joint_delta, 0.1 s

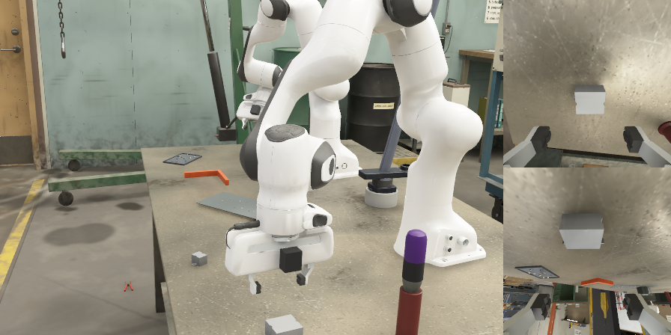R joints -4 19 -66 147 57 63 -161, 246 -682 870, 41 42 -81, -72 70 0, 80. L joints -2 23 -29 128 21 33 -126, 524 645 867, 0 0 -100, -99 -17 0, 80. Camera 793 1524 1346, -23 -93 -27, -97 23 1

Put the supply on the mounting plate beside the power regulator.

R491509509497507503494490 L500500500501500500500500
